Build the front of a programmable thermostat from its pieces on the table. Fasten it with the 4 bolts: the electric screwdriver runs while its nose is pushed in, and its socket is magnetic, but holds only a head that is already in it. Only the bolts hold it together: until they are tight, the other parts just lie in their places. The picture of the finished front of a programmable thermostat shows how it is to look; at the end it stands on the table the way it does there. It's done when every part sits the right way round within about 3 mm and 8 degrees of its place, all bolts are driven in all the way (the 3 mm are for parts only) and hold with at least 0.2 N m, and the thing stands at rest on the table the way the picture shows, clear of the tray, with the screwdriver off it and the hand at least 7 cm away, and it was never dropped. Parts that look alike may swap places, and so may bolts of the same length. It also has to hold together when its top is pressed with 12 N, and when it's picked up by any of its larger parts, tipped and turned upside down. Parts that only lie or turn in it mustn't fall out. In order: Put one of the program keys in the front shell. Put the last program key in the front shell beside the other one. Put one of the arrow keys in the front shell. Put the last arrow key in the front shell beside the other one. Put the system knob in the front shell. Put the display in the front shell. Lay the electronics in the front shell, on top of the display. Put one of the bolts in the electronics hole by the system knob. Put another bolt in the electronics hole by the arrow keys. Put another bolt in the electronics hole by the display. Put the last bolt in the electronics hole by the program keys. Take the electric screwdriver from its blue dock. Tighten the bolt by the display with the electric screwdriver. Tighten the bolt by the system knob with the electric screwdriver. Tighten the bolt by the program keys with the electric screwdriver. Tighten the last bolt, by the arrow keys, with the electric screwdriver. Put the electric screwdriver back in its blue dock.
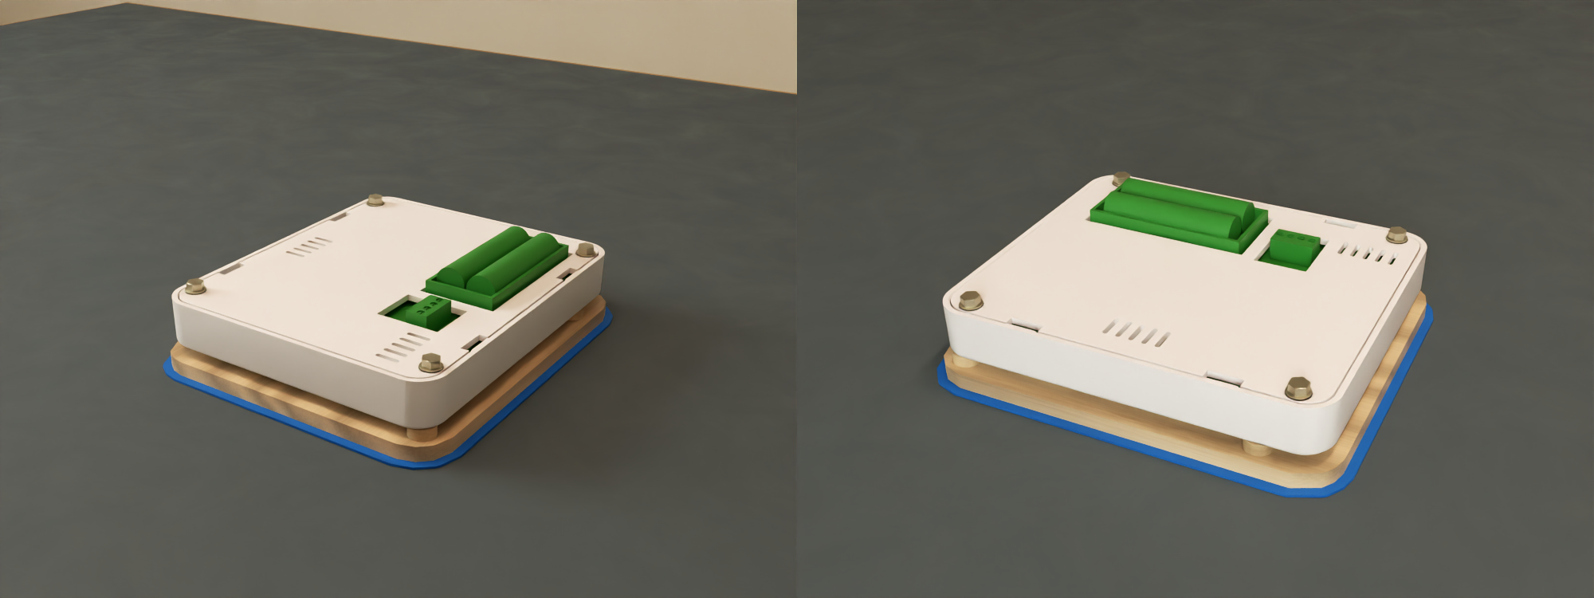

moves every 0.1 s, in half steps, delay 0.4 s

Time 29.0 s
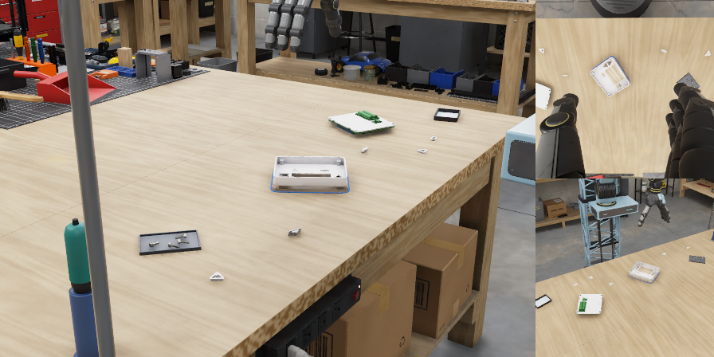C521 R522561613500600500437500422152t500408676i530590678m500590678r470590678e614438567

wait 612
Ri500502499r500502499
Ri500511495r500511495
Ri500517491r500517491
Ri500523487r500523487
Ri500521487r500521487
Ri500519487r500519487
hold
hold
Ri500502498r500502498
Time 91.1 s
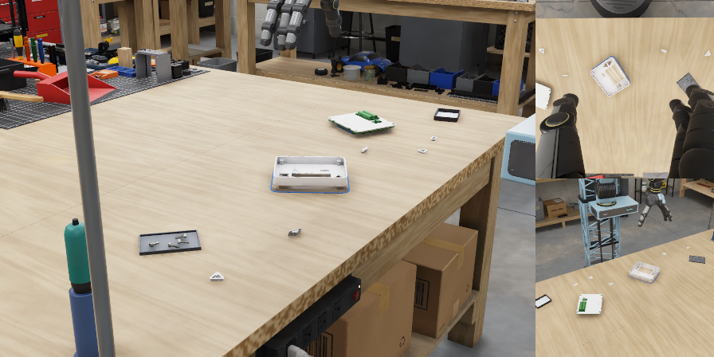C521 R522561613500600500437500422152t500408676i530606670m500590678r470606670e614438567

hold
hold
Ri500503497r500503497
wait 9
Rt500501500i500502498m500499500r500502498
R502500501t500505500m500495500
R503500504t500508500m500492500
R504502506500504500500t500510500i500503497m500490500r500503497
R506506511500508500500t500510499m500490499
R511516519500514500500t500509499m500490499
R517522526500518500500t500508500m500490500
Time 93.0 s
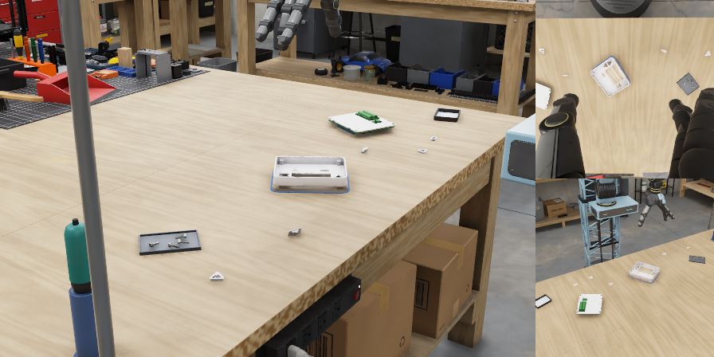C521 R522561613500600500437500422152t500409676i530622660m500588678r470622660e614438567

R523534535500526500500t500506500m500490500
R528542544500530500500t500506500m500489500
R532554550500534500500t500507500m500488500
R535560556499538502500t500508500m500488500
R538566560499540502500t500508499m500488500
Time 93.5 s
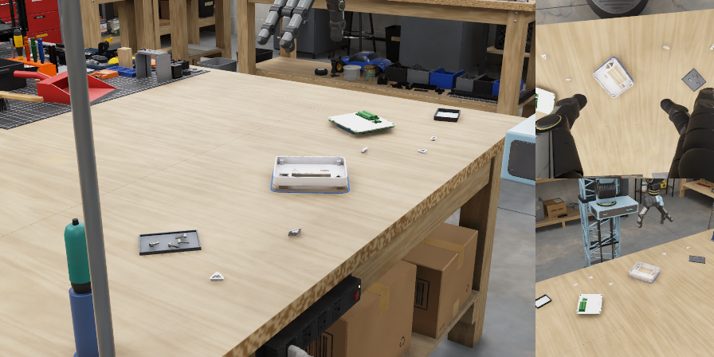C521 R524563616500600500432500427127t500422676i530621660m500573678r470621660e614439569

R542570562500540500500t500508500m500488500
R541572563502540501500t500509500m500488496
R542572562502540501500t500509500m500488491
R541572563502540501500t500510500m500489486
R541574563502540501500t500510500m500490486
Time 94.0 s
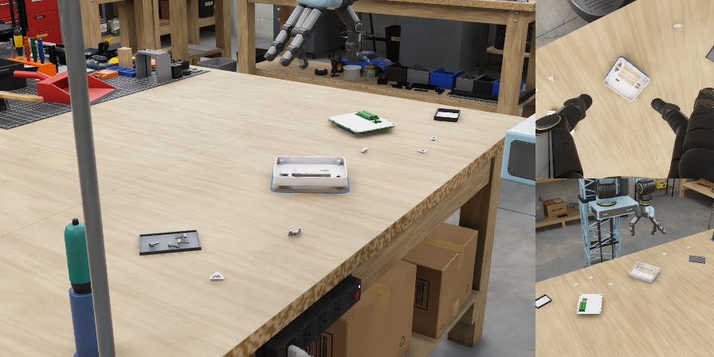C521 R533578630500600499412499453099t500433676i530621661m500555678r470621661e611442576

R538576564502540501500t500509499m500490490
R538574564502540501500t500510495m500492496
R538574564500540500500t500511490m500497499
R539574563500538500500t500511486m500497500
R539576563502538501500t500510486
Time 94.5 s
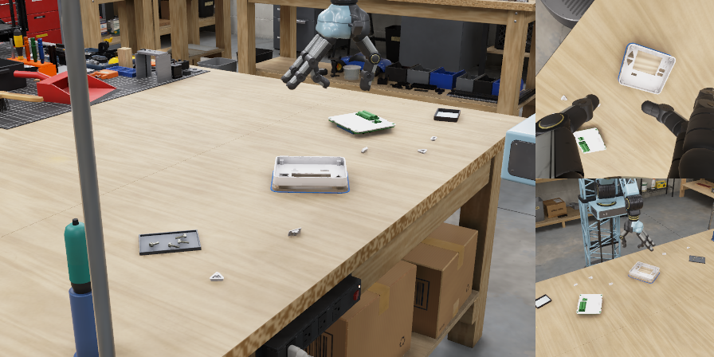C521 R542594644500600500401499483070t500444676i530621660m500537667r470621661e606449587

R538576560502538501500t500510490
R536576559502538501500t500508495
R536574559502536501500t500499504i500503497m500493498r500503497
R534570554502534501500t500505502i500499500m500483492r500499500
R531562548502532501500t500500501i500505496m500501500r500505496
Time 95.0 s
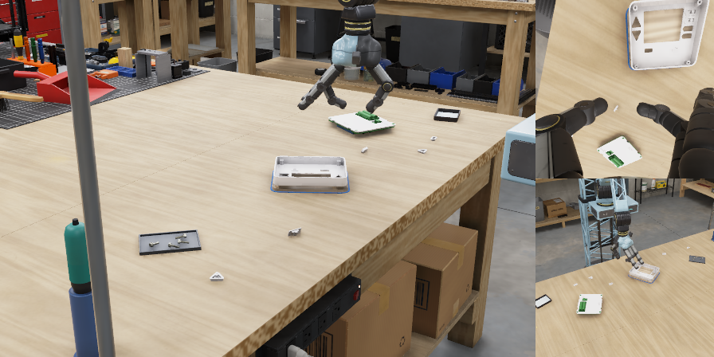C521 R553615662500600500402500522043t500462663i530621661m500528660r470621661e600460601

R526554539502526501500t500504497i500503497r500503497
R522546533502520501500i500507494r500507494
R518536524502514501500t500501499
R512526517502510501500
R506516510
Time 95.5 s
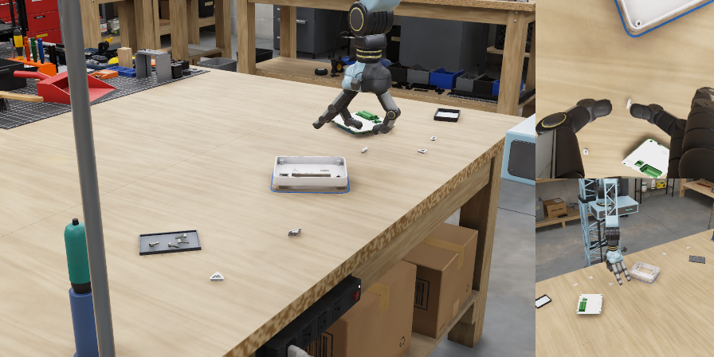C521 R562634676499600500414499552025t500469660i530618663m500517656r470618663e596473614

R502508505
hold
R500500500
hold
hold
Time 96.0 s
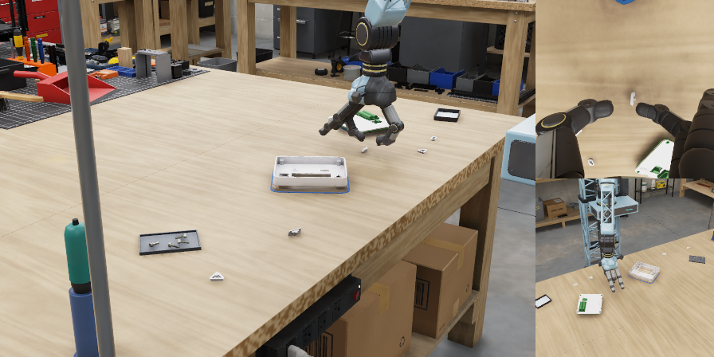C521 R566642681499600501421499562033t500470658i530624657m500527660r470624657e596479620

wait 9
R500504500
R497510501
R497516501500498500500
R497518501
R501516498
R504510497
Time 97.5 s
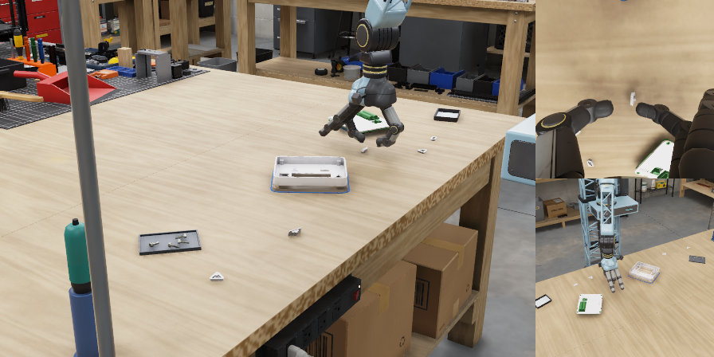C521 R566643682499600501421498561034t500470658i530625657m500527660r470625657e596480620

R507504494
R510500494
R510500494
R510500494
R511498492
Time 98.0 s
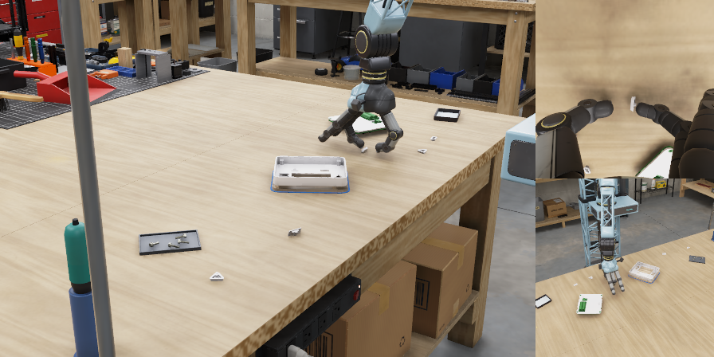C521 R566647682499600501421498561034t500470658i530625657m500527660r470625657e595482622

R511496492t500502500
R506492496499500502500t500505500m500496500
R501486503497500505500t500506500m500495500
R492484512495500511500
R484490519491498515500t500503500m500495500
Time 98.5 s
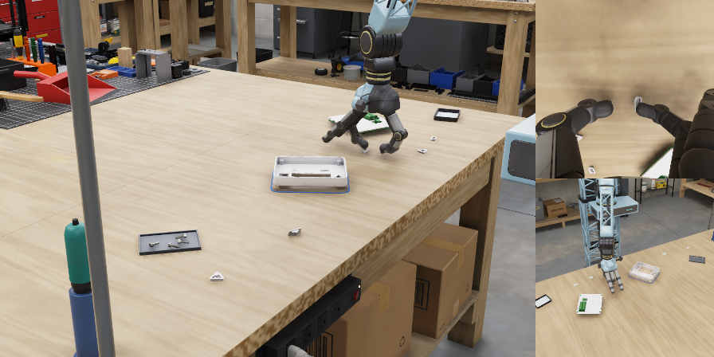C521 R568647680499600501421498561034t500470658i530625657m500528660r470625657e596481622

R484496524490498517500t500502500m500495500
R488498521492500516500t500502500m500495500
R492496512t500503499m500495500
R496498505497500505500t500504499m500495500
Rt500504500m500495500
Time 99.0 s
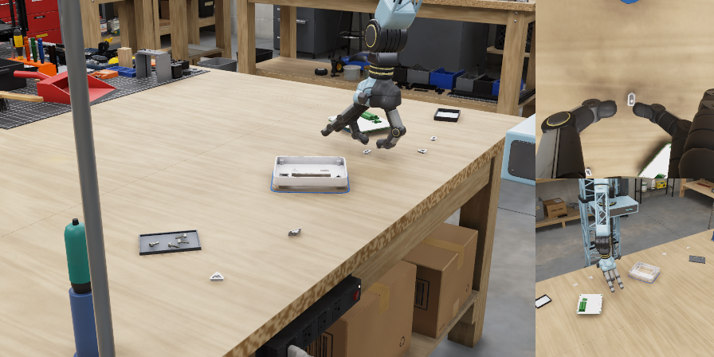C521 R567644682491600497420495560022t500476658i530625657m500522660r470625657e603480625

Rt500504500m500496500
Rt500504500
Rt500504500
Rt500500499m500499499
Rt500503498i500498502m500493497r500498502
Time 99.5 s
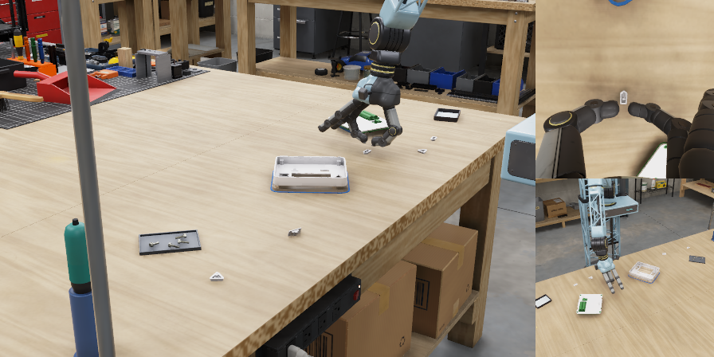C521 R565644684485599494421492560011t500480658i530625657m500514660r470625657e610482630

Rt500506496i500494505m500489494r500494505
Rt500507496i500490508m500488494r500490508
Rt500501502i500499500m500505503r500499500
Rt500499502i500506495r500506495
hold
hold
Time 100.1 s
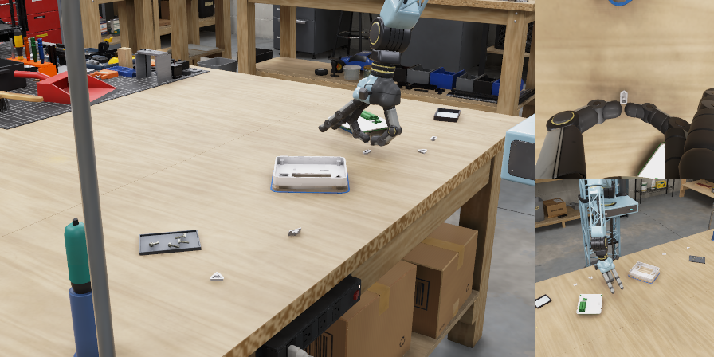C521 R565644684485599494421491560000t500485656i530623659m500508657r470623659e610482630

hold
hold
hold
hold
hold
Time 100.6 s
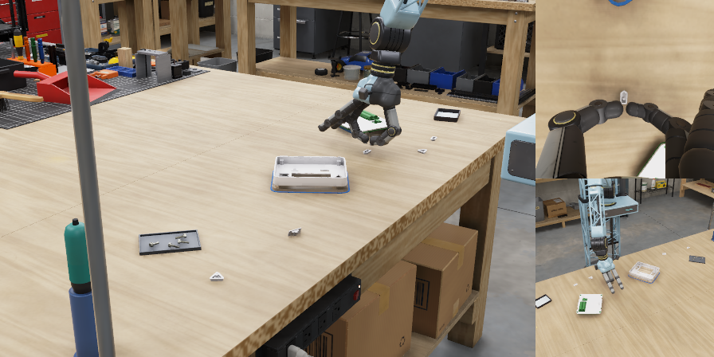C521 R565644684485599494421491560003t500485657i530625657m500512660r470625657e610482630

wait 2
R499504497
R497508496
R497512496
R496510498
R496510498
R496510498500498500500
R499510497
R500508500
R500506500
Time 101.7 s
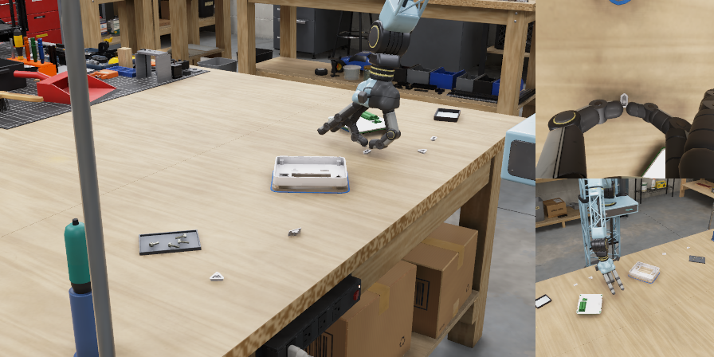C521 R565646683485599494421492560003t500485657i530625657m500512660r470625657e610483630

R500504500
R500504500
R500500500
hold
Rt500499501
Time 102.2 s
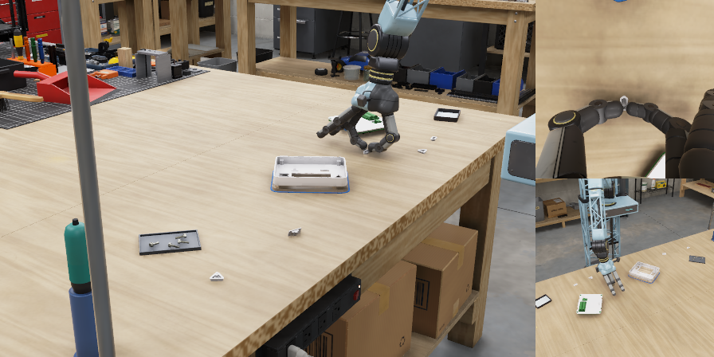C521 R564648683485599494420492560003t500485657i530625657m500512660r470625657e609485631

hold
hold
hold
hold
Rt500500501m500499500
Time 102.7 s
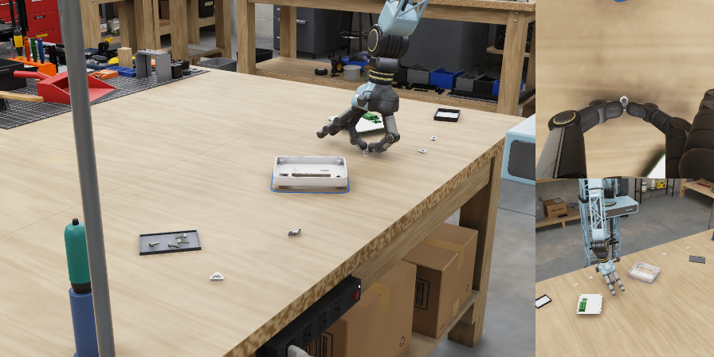C521 R564648683485599494420492560003t500485657i530625657m500512660r470625657e609485631

Rt500504501m500496500
Rm500495500
Rt500504500m500495500
Rt500500499m500499499
Rt500501498i500498502m500496497r500498502
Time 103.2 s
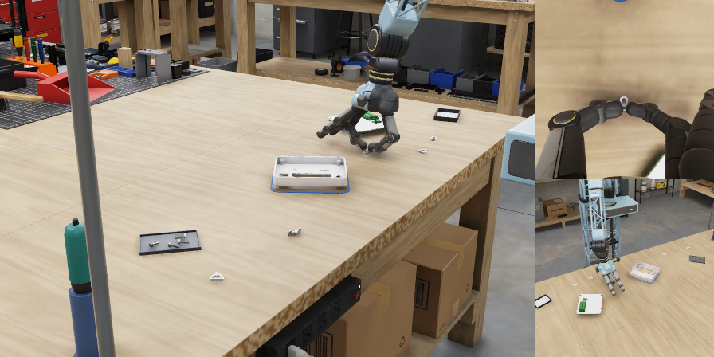C521 R564648683485599494420492560003t500486657i530625657m500512660r470625657e609485631

Rt500502498i500493506m500494496r500493506
Ri500491508r500491508
Rt500503499i500491507r500491507
Ri500492506r500492506
Ri500492506r500492506
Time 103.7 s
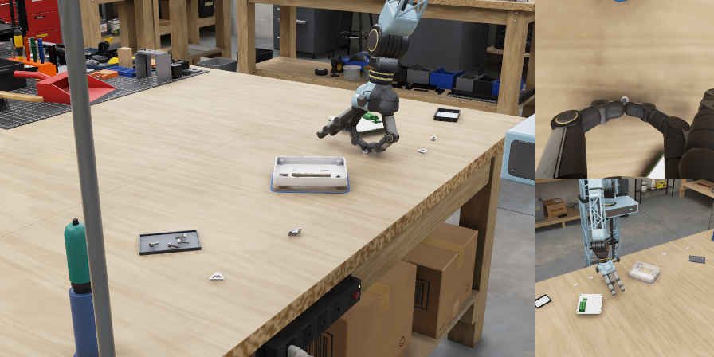C521 R564648683485599494420492560000t500488657i530624657m500509660r470624657e609485631

Ri500492505r500492505
Ri500492505r500492505
Ri500495503r500495503
Ri500494503r500494503
hold
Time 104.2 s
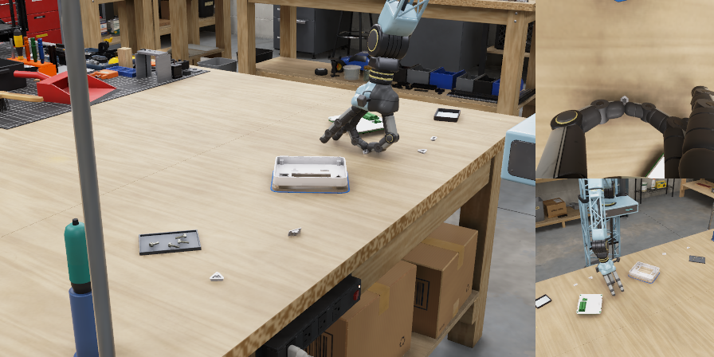C521 R564648683485599494420492560000t500488657i530613667m500509660r470613667e609485631

Ri500495502r500495503
R501500498i500495502r500494503
Ri500495502
R497494496501498498500i500495502r500495502
R494488495501494498500r500495502
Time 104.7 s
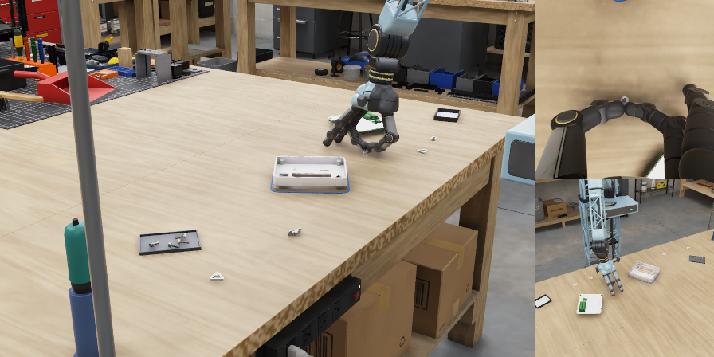C521 R564648683485599494420491560000t500488658i530601673m500509660r470604672e609485631

R483476485501482498500r500495502
R471466473504466497500r500495502
R452460457506444496500
R437460442509428495500r500498501
R428466433509418495500
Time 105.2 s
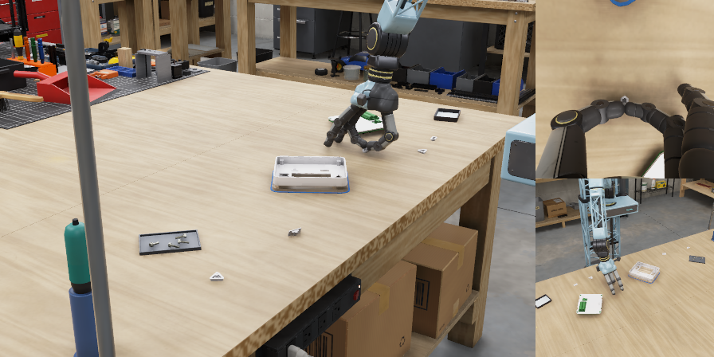C521 R564646682485599494419491557000t500488658i530595676m500509660r470598675e609484630

R422472426511412496500
R421480423512412499500
R421484423513412501500
R422486421512412503500
R418488420511412505500
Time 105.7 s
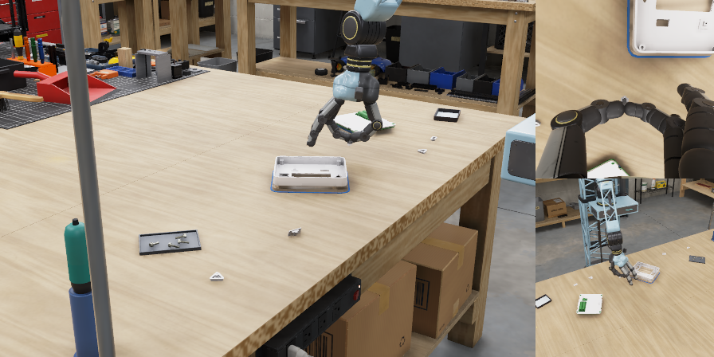C521 R549637670492599494400492504000t500488658i530595676m500509660r470595676e604477623

R418492421508414506500t500504498
R421496423507414508500
R424506427506416510500
R430516432504420511500
R442524444502436510500
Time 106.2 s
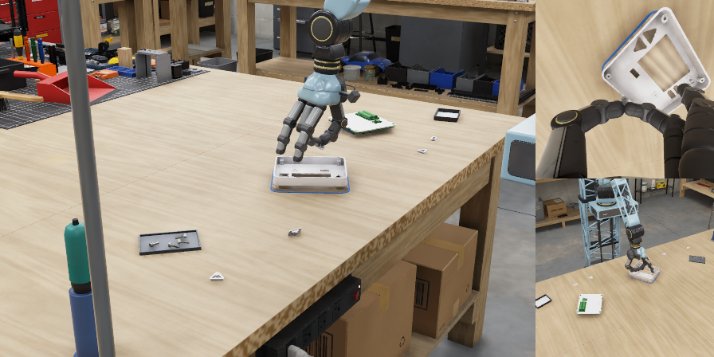C521 R529633650493600499428494431000t500488658i530595676m500509660r470595676e597474615

R457526460501454507500
R474522475500474504500
R486516487501488503500
R497510496499496502500
hold
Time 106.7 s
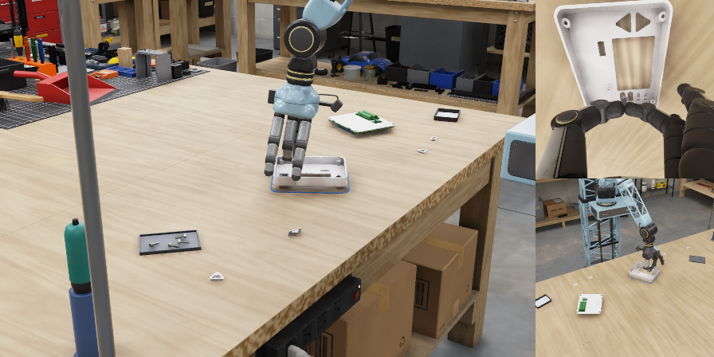C521 R511637633487599496486494401000t500488658i530595676m500509660r470595676e593478617

hold
hold
hold
hold
hold
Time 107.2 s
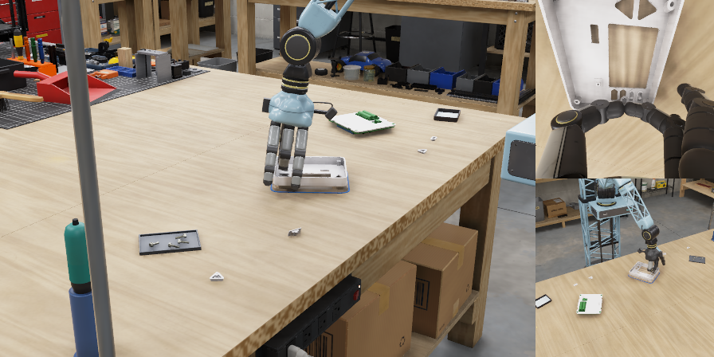C521 R508640631486599495496494400000t500488658i530595676m500509660r470595676e591482619

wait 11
Rm500495498
hold
Rm500494497
hold
hold
hold
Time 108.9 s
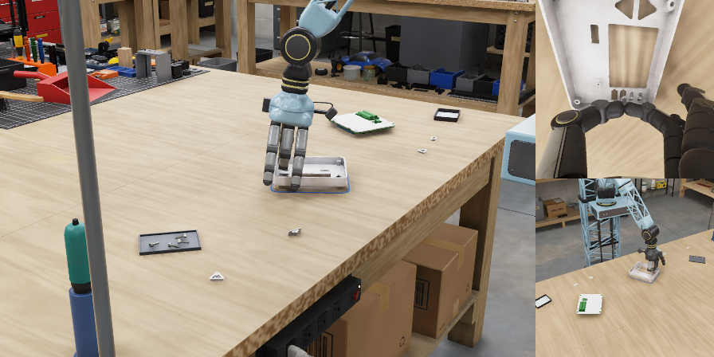C521 R508640631486599495496494400000t500488658i530595676m500509660r470595676e591482620

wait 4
R500502500500498500500
R500506500500494500500
R499508502500492500500
R501508503500492500500
R502508501500492500500
R501510498500492500500
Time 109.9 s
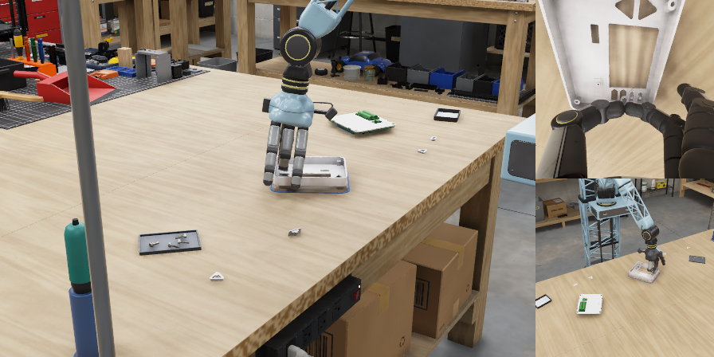C521 R508640631486599495497494400000t500488658i530595676m500509660r470595676e591482620

R500508500
R500506500
R502504501
hold
R502504501
